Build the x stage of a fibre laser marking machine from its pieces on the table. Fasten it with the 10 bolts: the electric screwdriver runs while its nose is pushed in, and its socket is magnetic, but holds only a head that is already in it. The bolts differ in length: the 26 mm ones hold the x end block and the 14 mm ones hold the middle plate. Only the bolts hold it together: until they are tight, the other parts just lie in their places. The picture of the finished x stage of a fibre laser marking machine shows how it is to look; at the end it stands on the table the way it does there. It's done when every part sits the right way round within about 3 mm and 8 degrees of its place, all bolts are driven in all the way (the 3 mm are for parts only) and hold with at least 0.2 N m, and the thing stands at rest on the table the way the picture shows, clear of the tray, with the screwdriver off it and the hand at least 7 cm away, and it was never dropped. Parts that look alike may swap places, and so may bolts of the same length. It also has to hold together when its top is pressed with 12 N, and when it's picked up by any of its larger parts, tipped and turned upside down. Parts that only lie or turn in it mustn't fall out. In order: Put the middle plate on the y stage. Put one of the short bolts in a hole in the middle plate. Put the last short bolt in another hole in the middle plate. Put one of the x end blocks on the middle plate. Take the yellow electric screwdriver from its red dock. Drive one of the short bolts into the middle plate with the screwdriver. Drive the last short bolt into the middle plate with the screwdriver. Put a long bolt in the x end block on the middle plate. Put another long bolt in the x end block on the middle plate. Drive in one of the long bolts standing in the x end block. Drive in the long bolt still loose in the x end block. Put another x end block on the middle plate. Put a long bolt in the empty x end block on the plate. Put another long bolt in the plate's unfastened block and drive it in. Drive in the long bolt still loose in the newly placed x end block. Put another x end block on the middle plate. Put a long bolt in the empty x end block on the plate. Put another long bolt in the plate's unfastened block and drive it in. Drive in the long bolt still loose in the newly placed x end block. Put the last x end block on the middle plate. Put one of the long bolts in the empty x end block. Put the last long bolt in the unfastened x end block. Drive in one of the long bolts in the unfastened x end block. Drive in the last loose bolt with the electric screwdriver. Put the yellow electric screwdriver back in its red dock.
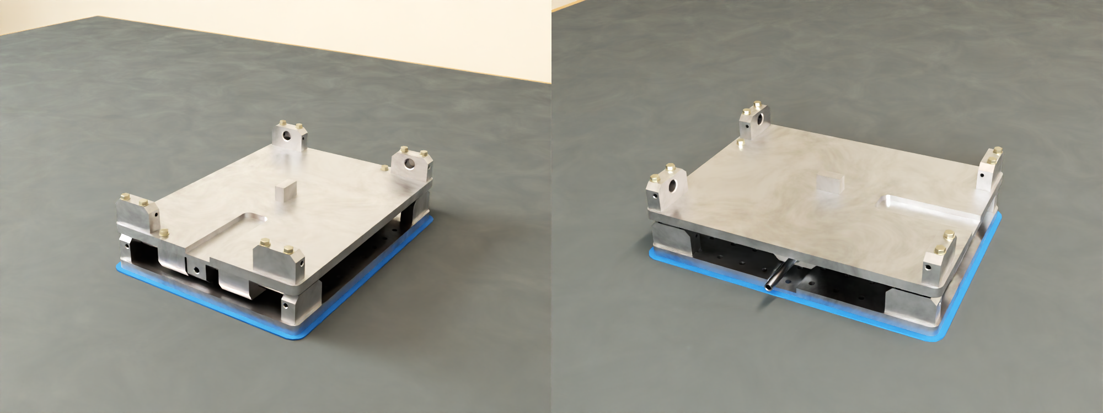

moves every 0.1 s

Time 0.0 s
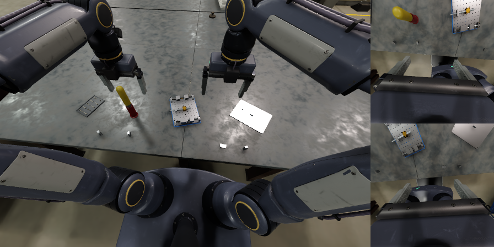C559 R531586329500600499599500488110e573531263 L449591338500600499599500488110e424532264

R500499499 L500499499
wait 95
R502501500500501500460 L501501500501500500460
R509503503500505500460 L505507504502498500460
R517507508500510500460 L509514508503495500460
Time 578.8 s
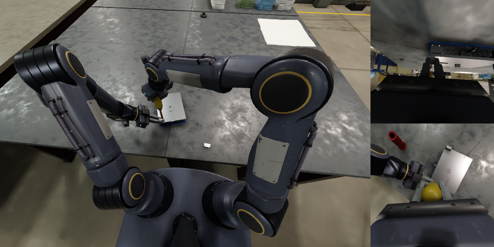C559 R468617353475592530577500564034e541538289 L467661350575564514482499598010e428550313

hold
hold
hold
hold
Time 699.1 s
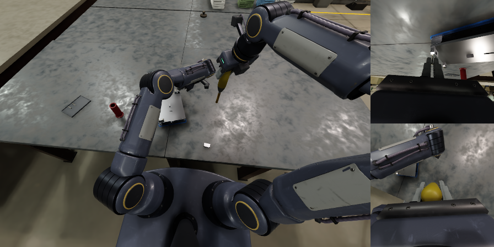C559 R537590356484591537593501537034e574531261 L491653403438576521469501405006e476584336

hold
L499500499
hold
hold
L500500499
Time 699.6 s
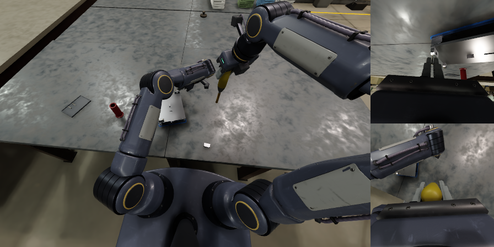C559 R537590356484591537593501537034e574531261 L491653403438576521469501405006e476584336

L500501499
L499502499
L499504499
L499505499
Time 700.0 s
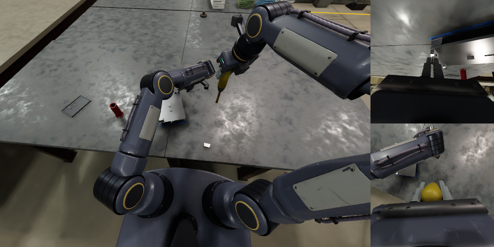C559 R537590356484591537593501537034e574531261 L491655403438576521469501405006e476585336

L499506499
L500505498
L500505498
hold
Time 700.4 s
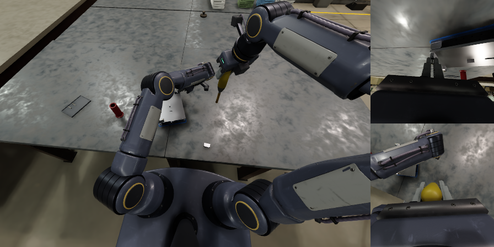C559 R537590356484591537593501537034e574531261 L491657403438576521469501405006e477586336

hold
L500499499
hold
hold
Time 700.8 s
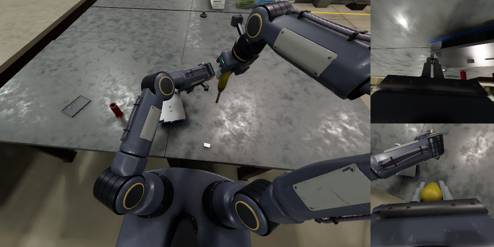C559 R537590356484591537593501537034e574531261 L491657403438576521469501405006e477586336

L499499500500500500514
L499499500500500500505
hold
hold
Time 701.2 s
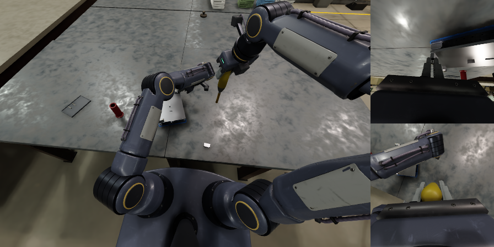C559 R537590356484591537593501537034e574531261 L491657403438576521469501405006e477586336

hold
hold
hold
hold
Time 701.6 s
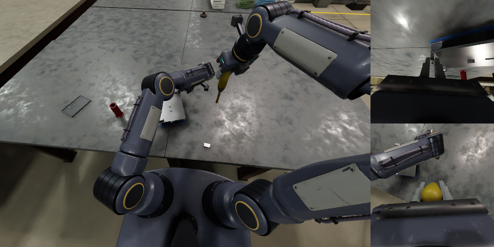C559 R537590356484591537593501537034e574531261 L491657403438576521469501405011e477586336

hold
hold
hold
hold
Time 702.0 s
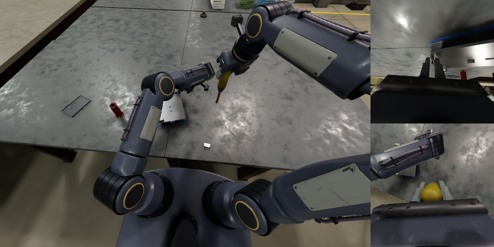C559 R537590356484591537593501537034e574531261 L491657403438576521469501405011e477586336

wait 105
L500498498
L500496498
L500495499
L499495499
